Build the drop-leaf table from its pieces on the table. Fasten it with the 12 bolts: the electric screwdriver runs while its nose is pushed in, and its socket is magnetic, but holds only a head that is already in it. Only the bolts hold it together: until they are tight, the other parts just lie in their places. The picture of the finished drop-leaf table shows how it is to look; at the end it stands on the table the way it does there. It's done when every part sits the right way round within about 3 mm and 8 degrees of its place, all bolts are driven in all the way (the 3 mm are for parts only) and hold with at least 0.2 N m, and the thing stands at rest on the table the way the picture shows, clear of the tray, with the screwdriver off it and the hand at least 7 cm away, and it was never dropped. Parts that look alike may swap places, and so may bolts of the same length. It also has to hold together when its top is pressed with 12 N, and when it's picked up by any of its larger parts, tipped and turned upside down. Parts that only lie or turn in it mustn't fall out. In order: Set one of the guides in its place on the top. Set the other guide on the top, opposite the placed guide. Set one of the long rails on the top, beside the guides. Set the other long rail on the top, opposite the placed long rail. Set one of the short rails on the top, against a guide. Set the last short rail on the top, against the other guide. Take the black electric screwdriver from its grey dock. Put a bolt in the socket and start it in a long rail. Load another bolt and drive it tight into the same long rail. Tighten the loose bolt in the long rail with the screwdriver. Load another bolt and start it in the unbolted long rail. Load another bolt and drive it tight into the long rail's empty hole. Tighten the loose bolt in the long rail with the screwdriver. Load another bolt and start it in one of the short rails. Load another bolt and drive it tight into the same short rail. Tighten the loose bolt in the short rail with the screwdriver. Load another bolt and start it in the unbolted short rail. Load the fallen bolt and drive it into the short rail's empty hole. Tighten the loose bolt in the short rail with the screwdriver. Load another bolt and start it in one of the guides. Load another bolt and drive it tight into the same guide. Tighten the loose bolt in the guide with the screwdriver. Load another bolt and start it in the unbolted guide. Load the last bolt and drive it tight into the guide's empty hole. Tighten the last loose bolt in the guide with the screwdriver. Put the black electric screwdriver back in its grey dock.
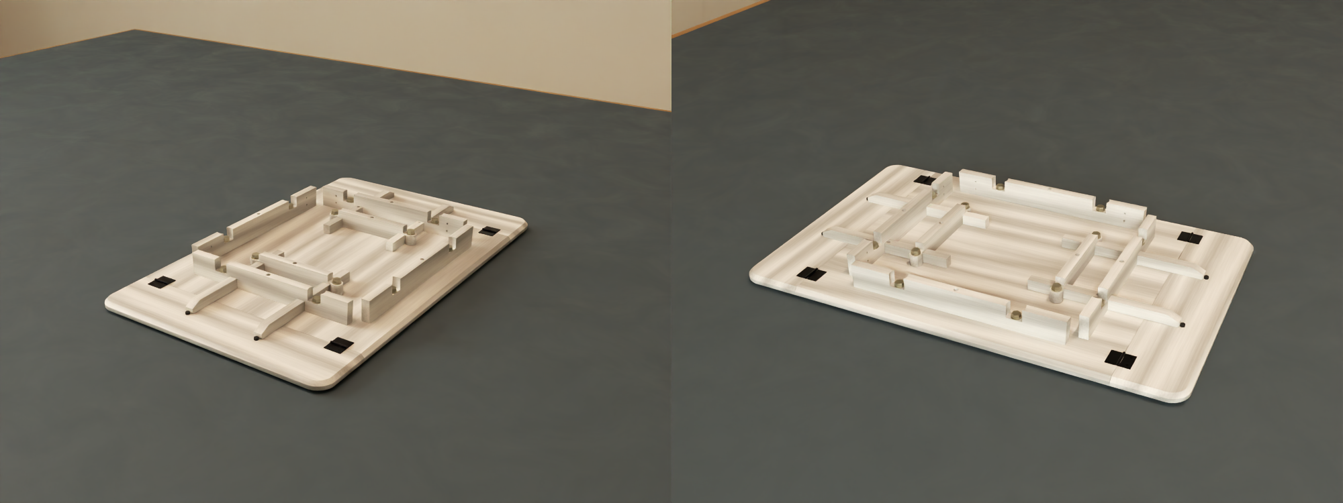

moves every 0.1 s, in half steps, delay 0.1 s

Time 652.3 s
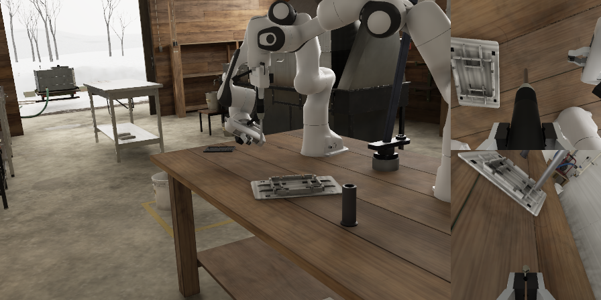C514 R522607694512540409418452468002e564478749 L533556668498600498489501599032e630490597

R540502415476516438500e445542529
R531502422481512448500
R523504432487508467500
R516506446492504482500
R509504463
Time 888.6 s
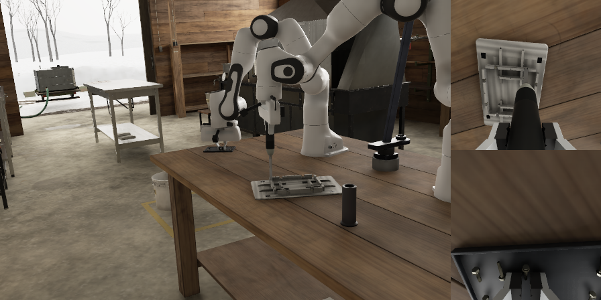C514 R490632775500600500403500525002e550488754 L537582627498600499490501599032e637481582

L500506500
L500508500
L500508500
hold
hold
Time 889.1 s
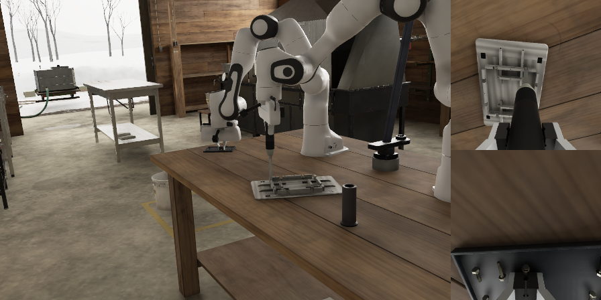C514 R490632775500600500403500525002e550488754 L537583627498600499490501599032e637481582

hold
hold
L500508500
hold
hold
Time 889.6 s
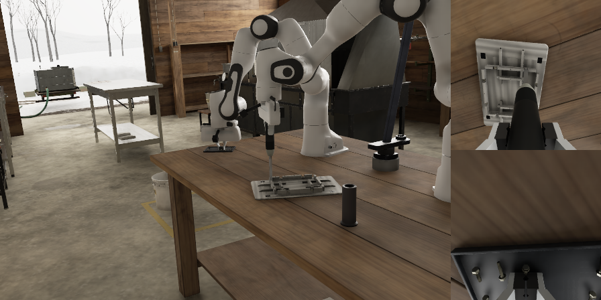C514 R490632775500600500403500525002e550488754 L537583627498600499490501599032e637481582

hold
hold
hold
hold
hold
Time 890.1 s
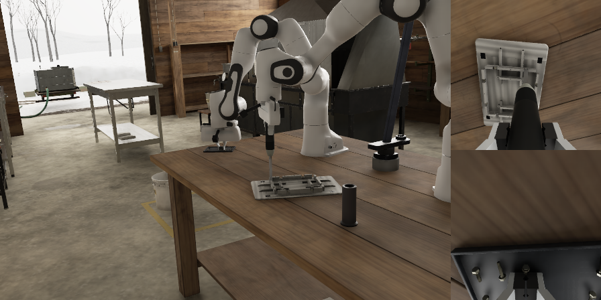C514 R490632775500600500403500525002e550488754 L537583627498600499490501599032e636482582

L502508501
hold
hold
hold
L501506498
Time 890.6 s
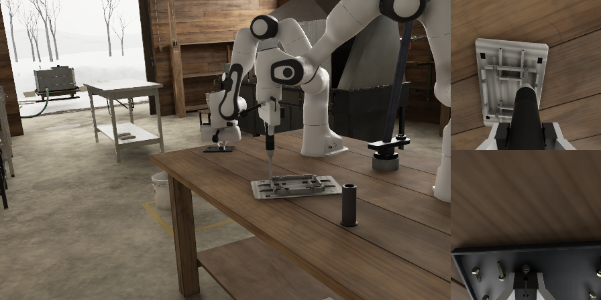C514 R490632775500600500403500525002e550488754 L537583627498600499490501599032e636482582

hold
hold
L500508500
hold
hold
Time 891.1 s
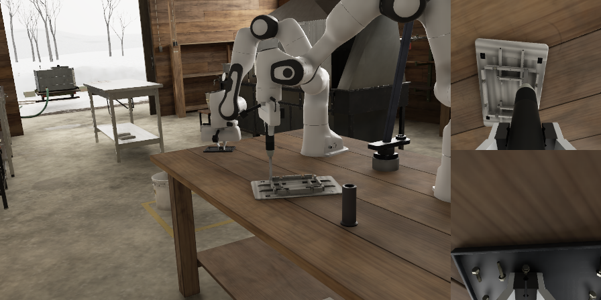C514 R490632775500600500403500525002e550488754 L537584627498600499490501599032e636482582

hold
hold
hold
hold
hold
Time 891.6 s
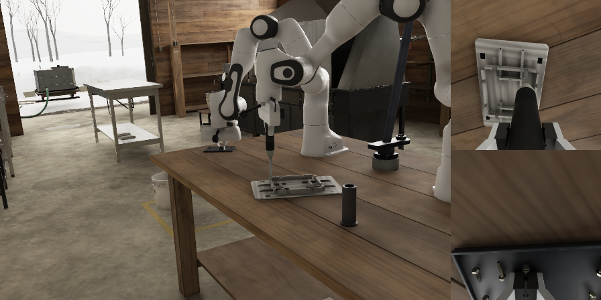C514 R490632775500600500403500525002e550488754 L537584627498600499490501599032e636482582

hold
L500508500
hold
hold
hold
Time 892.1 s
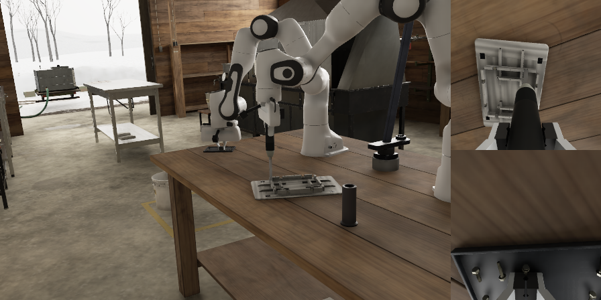C514 R490632775500600500403500525002e550488754 L537584627498600499490501599032e636482582

hold
hold
hold
hold
L502508501
